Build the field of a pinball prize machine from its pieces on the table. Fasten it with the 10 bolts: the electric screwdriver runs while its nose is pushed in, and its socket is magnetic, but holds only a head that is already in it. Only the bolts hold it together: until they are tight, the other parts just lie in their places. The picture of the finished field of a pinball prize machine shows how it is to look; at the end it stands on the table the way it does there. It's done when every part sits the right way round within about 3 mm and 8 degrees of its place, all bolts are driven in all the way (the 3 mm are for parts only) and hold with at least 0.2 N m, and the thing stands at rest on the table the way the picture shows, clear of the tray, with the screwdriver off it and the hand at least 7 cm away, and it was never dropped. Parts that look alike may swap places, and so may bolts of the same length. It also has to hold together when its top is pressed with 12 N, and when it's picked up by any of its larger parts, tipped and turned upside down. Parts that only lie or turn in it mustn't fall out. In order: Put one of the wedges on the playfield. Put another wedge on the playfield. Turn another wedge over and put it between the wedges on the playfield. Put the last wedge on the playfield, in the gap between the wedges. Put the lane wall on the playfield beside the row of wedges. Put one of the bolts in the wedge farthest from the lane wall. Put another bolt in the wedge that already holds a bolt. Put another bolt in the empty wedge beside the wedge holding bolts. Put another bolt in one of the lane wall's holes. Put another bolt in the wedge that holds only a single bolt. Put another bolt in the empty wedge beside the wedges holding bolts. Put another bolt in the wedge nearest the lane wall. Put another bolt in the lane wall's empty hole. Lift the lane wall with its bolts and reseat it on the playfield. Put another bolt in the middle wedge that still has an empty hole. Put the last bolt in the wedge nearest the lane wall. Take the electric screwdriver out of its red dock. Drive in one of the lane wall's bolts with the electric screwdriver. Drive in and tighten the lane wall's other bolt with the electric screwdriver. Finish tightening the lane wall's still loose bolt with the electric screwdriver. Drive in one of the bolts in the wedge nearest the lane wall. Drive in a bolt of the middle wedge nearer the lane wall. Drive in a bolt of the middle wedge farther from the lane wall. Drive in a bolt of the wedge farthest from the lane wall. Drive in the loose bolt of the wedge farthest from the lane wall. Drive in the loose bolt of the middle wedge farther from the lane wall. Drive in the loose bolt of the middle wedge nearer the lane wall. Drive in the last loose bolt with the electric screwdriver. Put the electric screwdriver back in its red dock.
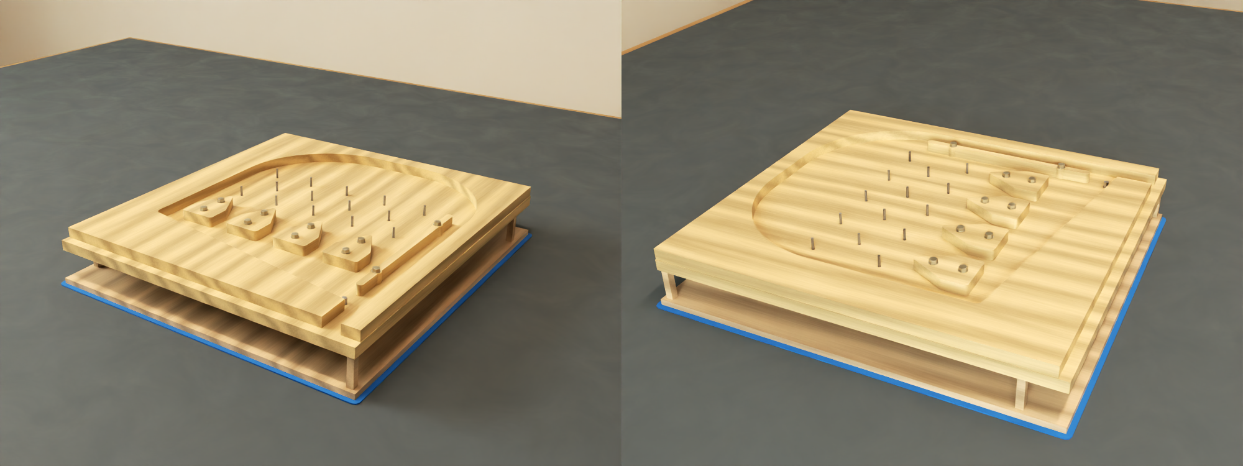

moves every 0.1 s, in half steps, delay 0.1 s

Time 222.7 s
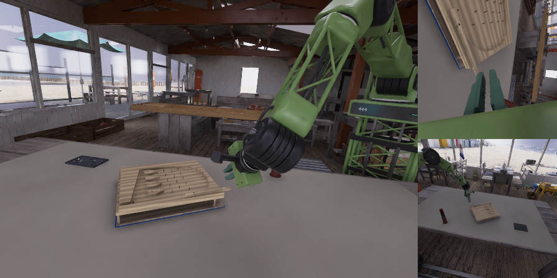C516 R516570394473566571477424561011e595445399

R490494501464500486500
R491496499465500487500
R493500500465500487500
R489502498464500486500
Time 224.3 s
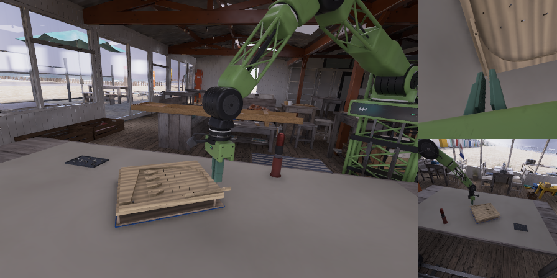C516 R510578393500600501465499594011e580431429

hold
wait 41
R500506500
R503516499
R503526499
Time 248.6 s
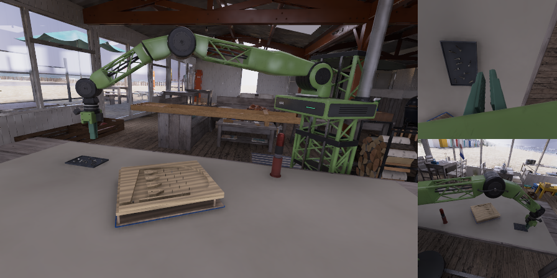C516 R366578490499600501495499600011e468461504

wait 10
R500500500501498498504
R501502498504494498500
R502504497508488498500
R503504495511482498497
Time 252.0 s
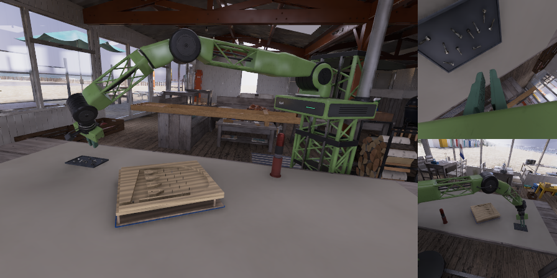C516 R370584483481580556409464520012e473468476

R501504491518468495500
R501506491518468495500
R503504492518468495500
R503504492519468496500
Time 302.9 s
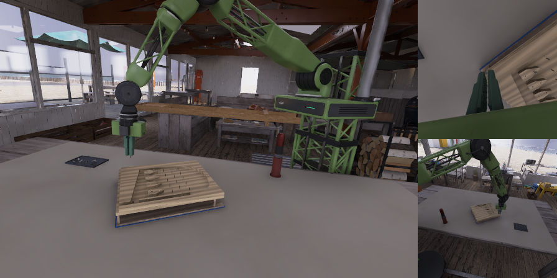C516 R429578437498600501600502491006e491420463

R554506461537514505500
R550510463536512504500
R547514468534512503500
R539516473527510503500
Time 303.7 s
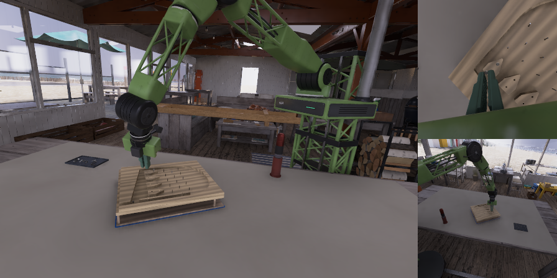C516 R447582424496591542597514478006e503429435

hold
hold
hold
hold
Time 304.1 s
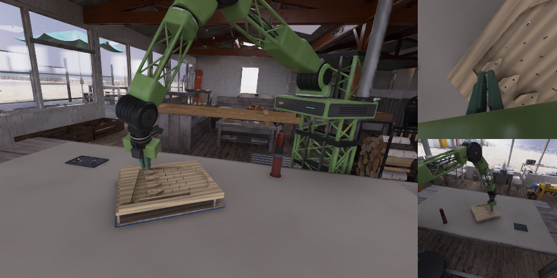C516 R447582424496591542597514478006e503429435

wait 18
R500504500
R500506500501500498500
R498508499
R498508499
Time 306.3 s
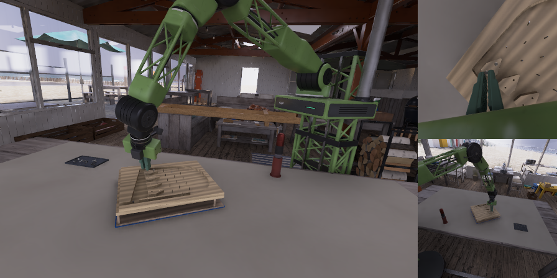C516 R447583424497590542597513478006e503430434

R500506500
R500506500
R500506500
R500506500
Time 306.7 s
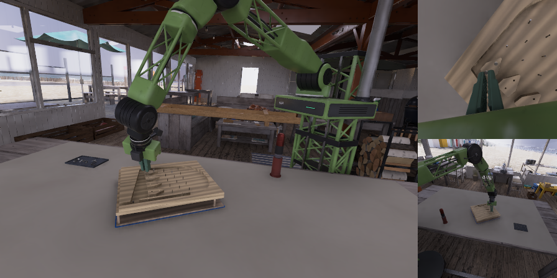C516 R447584424497590542597513478006e503431434

R500504500
R500504500
hold
hold
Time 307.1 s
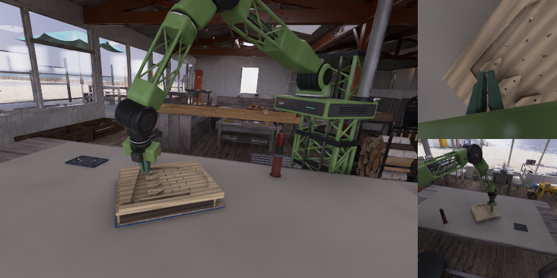C516 R447585424497590542597513478006e503432434

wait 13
R500502500
R500502500502500501514
R500502500502500501506
hold
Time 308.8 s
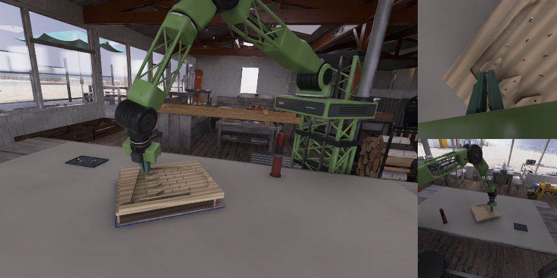C516 R447586424497590543597514478010e503432434

hold
hold
hold
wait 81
R500496500
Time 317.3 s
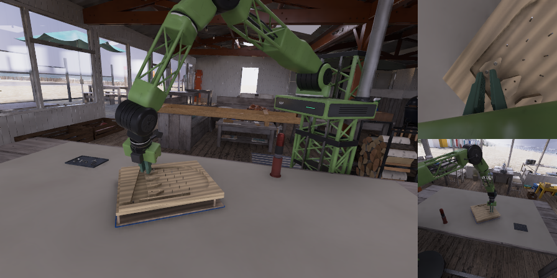C516 R447586424497590543597514478012e503433434

R500488500
R498480503498500499500
R491472506494500501500
R483468511491502503500
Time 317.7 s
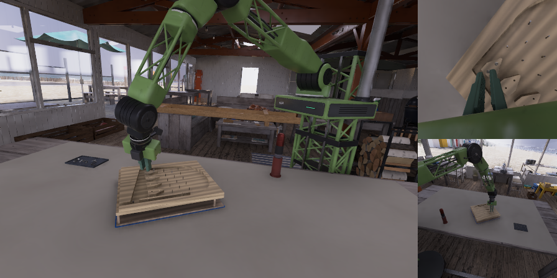C516 R447583424497591542597514478012e503431434

R475464517486504507500
R464470527480504509500
R454478534475506510500
R447486537469508511500
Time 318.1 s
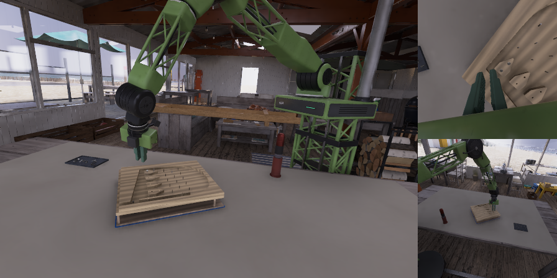C516 R441576429493595531595516474012e502422442

R444494538465508513500
R443498540467508514500
R441502540467506514500
R441506540465506513500
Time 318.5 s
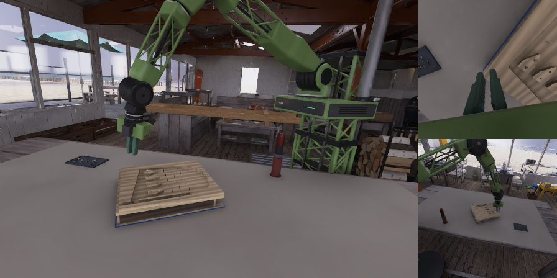C516 R429575437485598509592518465012e496416457

R441504543467506514500
R440506552473500516500
R448514566481498514500
R464524581488496504500
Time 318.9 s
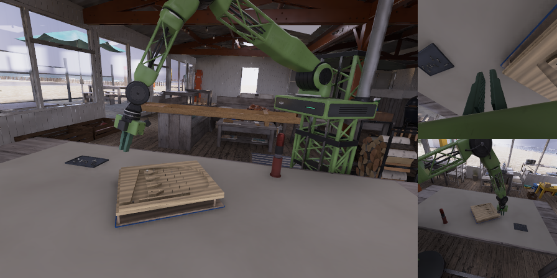C516 R416576447475596489589519459012e490416472

R491536580487494491500
R509540560479492484500
R511540538469488485500
R495532518460486491500
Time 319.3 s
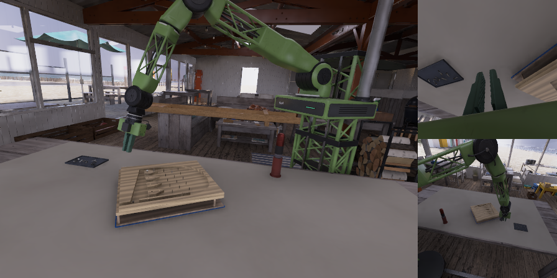C516 R415583461481596478592509461012e483420487

R471524505453486503500
R441512500451490521500
R410504503452494538500
R380496515451518539500
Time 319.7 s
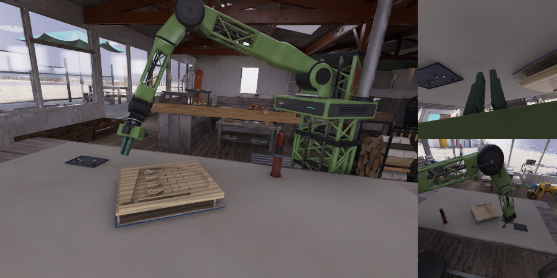C516 R408587462479584450594504467012e476430501

R356490538445554529500
R365490551447566516500
R405502543459546509500
R454514527476518508500
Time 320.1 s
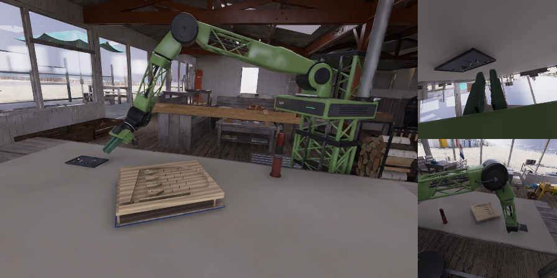C516 R382586470448559438578502438012e470445513

R487508506
hold
R501500498
hold
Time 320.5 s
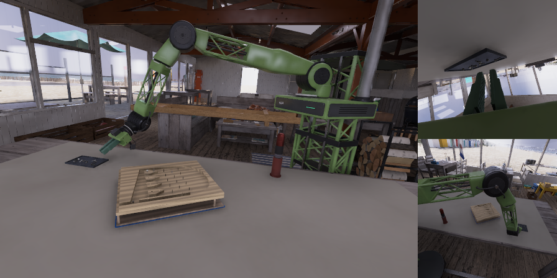C516 R379588472445553436576500435012e468452516

hold
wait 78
R498502496500500500503
R492506490500500500503
R486512481500500500497
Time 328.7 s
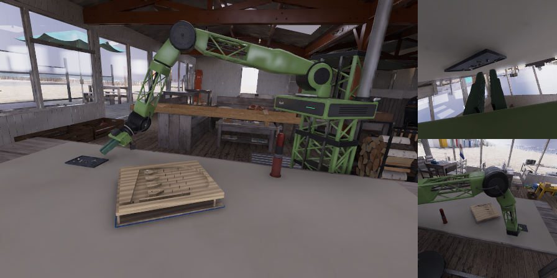C516 R379588472445553436576500435013e468452516

R482516472
R480518468
R484518473
R486518484
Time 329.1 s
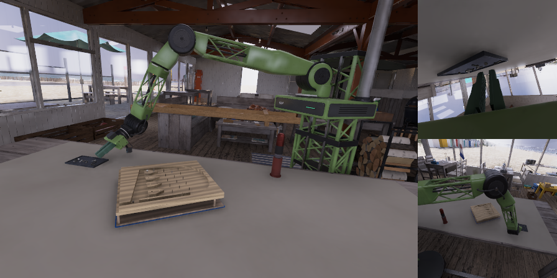C516 R376591466445553436576500435009e468457512

R493518493
R498514496
R501510498
R500506500500500500491
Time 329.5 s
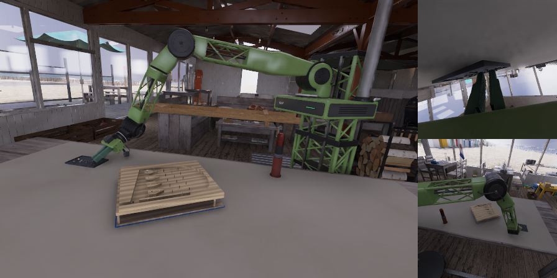C516 R374595464445553436576500435010e467461511

hold
R500502500
R500502500
hold
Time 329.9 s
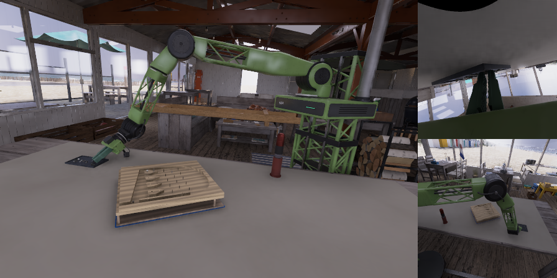C516 R374595464445553436576500435006e467462511

hold
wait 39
R500496500
R501486498
R508472495503500499500
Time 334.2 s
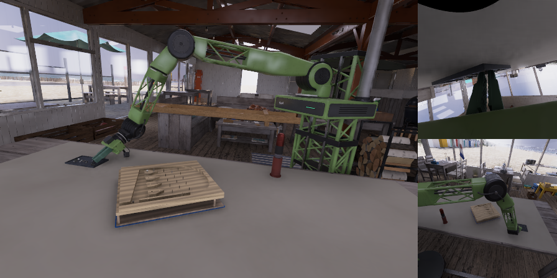C516 R374595464445553436576500435006e467462511

R513464492507498497500
R524460485512496493500
R539462477518494490500
R551464469524494489500
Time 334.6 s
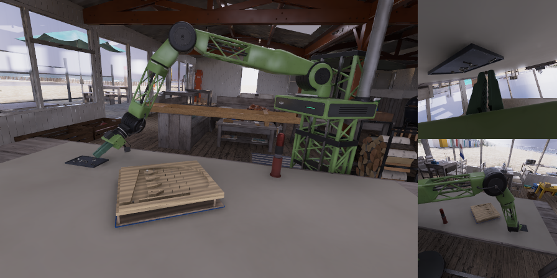C516 R377589462447557437577501436006e469453509

R560470463529492485500
R568480458531490485500
R572484459533490483500
R573488457533490483500
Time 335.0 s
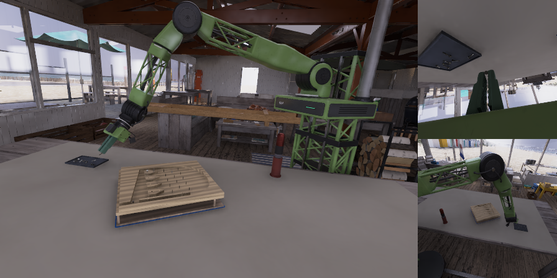C516 R389582455456572447581506441006e475436499

R573490457534490484500
R572492456533494483500
R563488450528500482500
R559486438520504484500
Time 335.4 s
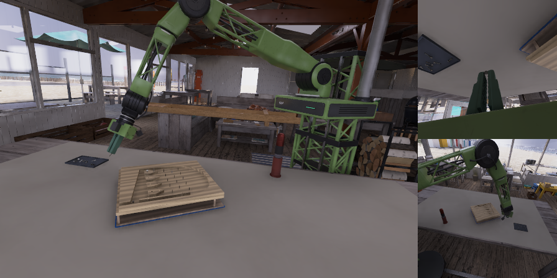C516 R404580446468587463585510448006e482425485

R568484418514502483500
R585488402511498479500
R603496404511496472500
R614504419517496466500
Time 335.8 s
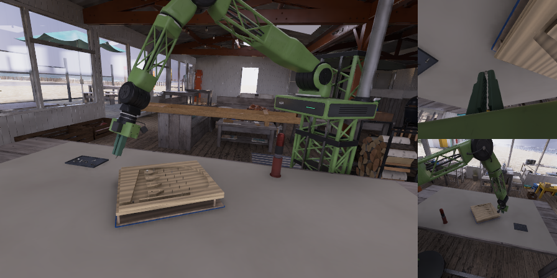C516 R417577431478593472586505448006e489419470

R614508445529498466500
R599512476541502470500
R581512500554494480500
R554508516562464493500
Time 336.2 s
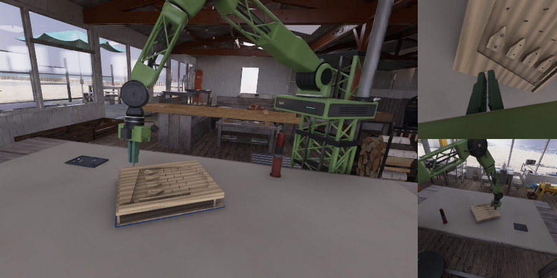C516 R439578418499599489586495449006e496418455

R538504515560448496500
R541506496549460491500
R549512477535480490500
R545516474525492490500
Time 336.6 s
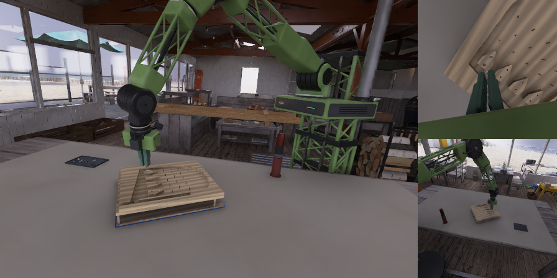C516 R449579419502596527596505473006e503423439

R536516478517496492500
R524512489512498493500
R509504497
hold
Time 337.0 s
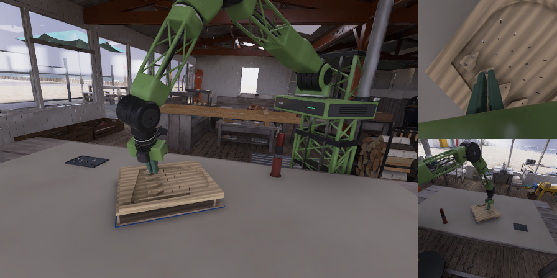C516 R457583415506591541598503478006e507430430

hold
hold
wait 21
R499504497
R499506497
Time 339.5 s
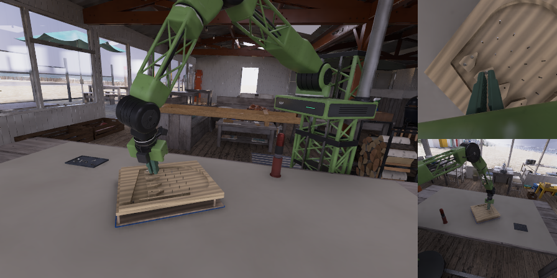C516 R457582415506591541598503478006e507430429

R501508498
R500506500499500502500
R500506500
R500506500
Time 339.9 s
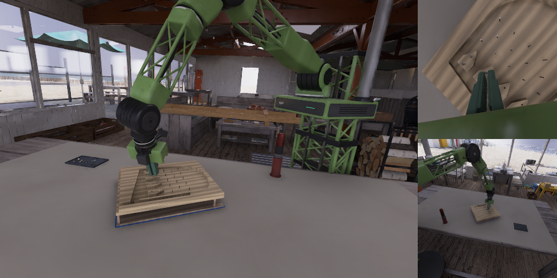C516 R457584415506591541598503478006e507431429

R500506500
R500506500
R500504500
R500504500
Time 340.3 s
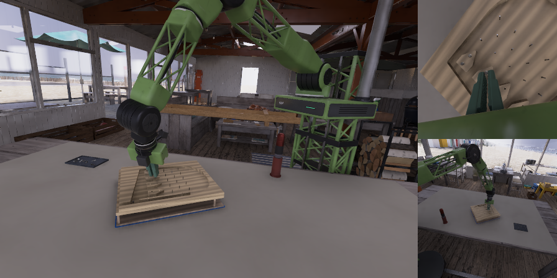C516 R457585415506591541598504478006e506432429

hold
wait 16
R500502500
hold
R500504500
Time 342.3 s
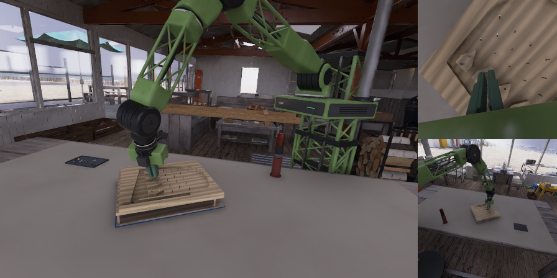C516 R457585415506591541598504478006e506432429

R500504500500500500514
R500504500500500500506
hold
R500500500
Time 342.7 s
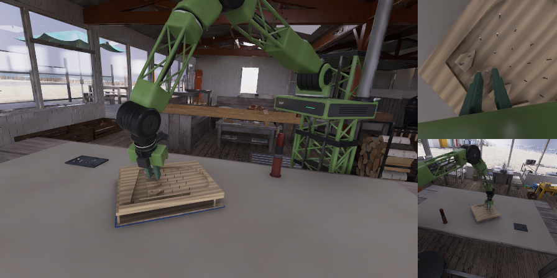C516 R457586415506591541598504478018e506433428

hold
hold
hold
hold
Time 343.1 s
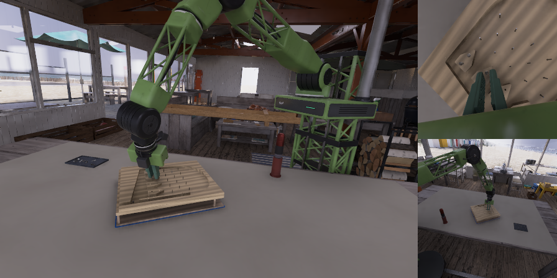C516 R457586415506591541598504478012e506433428

hold
hold
hold
hold
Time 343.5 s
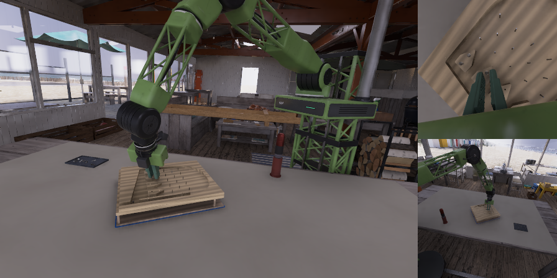C516 R457586415506591541598504478012e506433429

hold
hold
hold
hold
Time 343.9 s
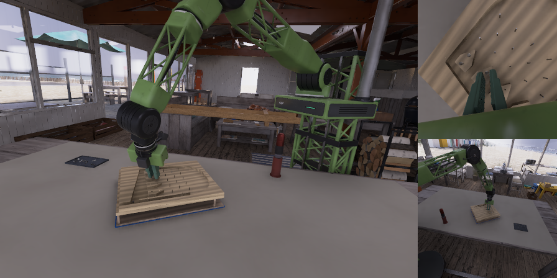C516 R457586415506591541598504478012e506433429

hold
hold
hold
hold
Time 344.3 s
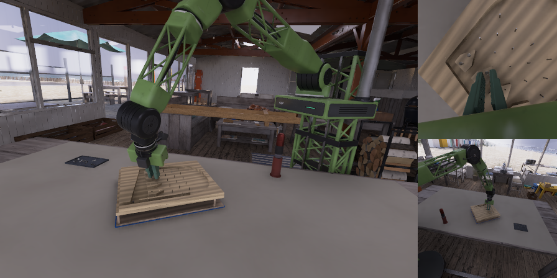C516 R457586415506591541598504478012e506433428

hold
hold
hold
hold
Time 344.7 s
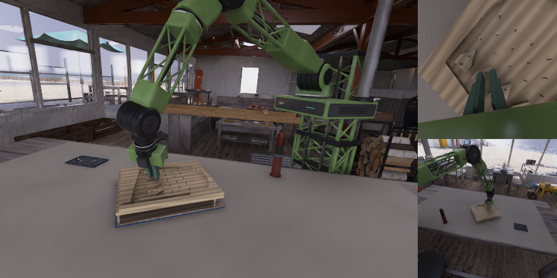C516 R457586415506591541598504478012e506433429

hold
hold
hold
hold
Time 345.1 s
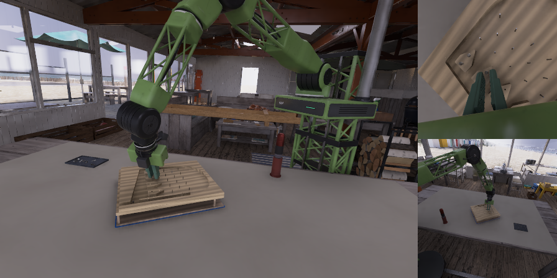C516 R457586415506591541598504478012e506433429

hold
hold
hold
hold
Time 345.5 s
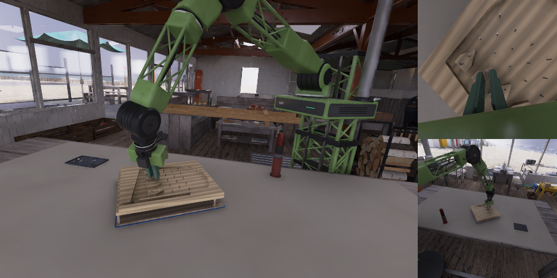C516 R457586415506591541598504478012e506433429

hold
hold
hold
hold
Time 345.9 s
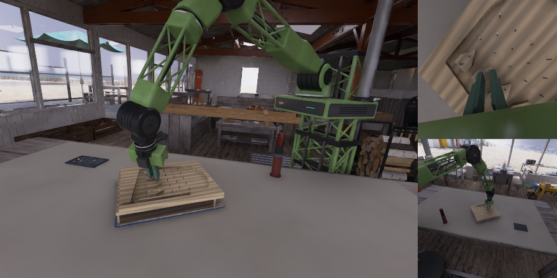C516 R457586415506591541598504478012e506433428

hold
hold
hold
hold
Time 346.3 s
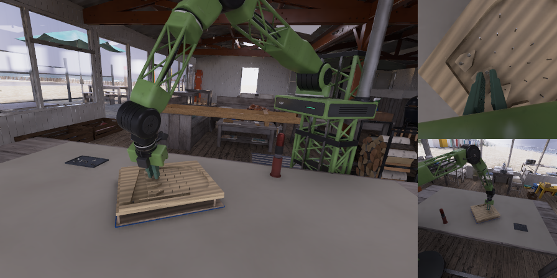C516 R457586415506591541598504478012e506433428

hold
hold
hold
hold
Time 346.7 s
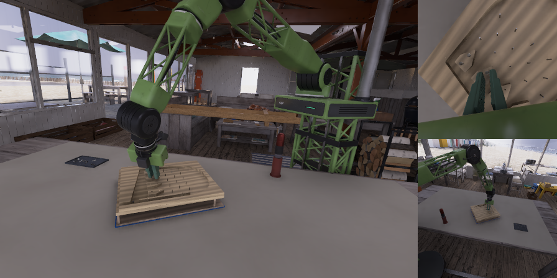C516 R457586415506591541598504478012e506433429

hold
hold
hold
hold
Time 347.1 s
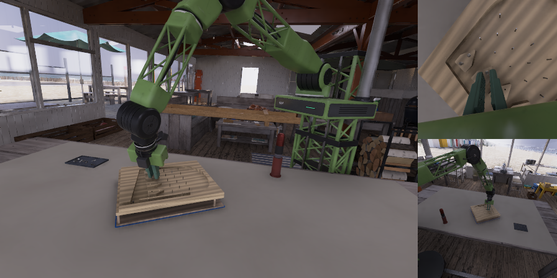C516 R457586415506591541598504478012e506433428

hold
hold
hold
hold
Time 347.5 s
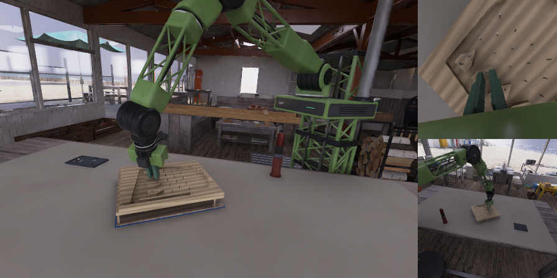C516 R457586415506591541598504478012e506433428

hold
hold
hold
hold
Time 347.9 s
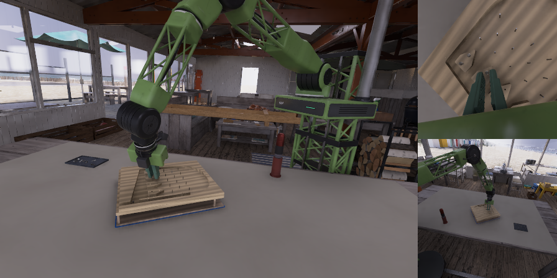C516 R457586415506591541598504478012e506433429

hold
hold
hold
hold
